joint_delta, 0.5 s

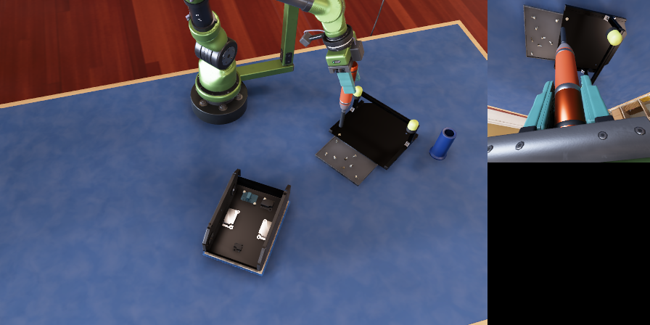R joints 53 21 118 121 -43 56 8, 221 294 231, 22 33 -92, -82 57 1, 35. Camera 962 -178 1086, -55 15 -82, 26 97 0

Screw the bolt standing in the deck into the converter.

R496574513566409531558466
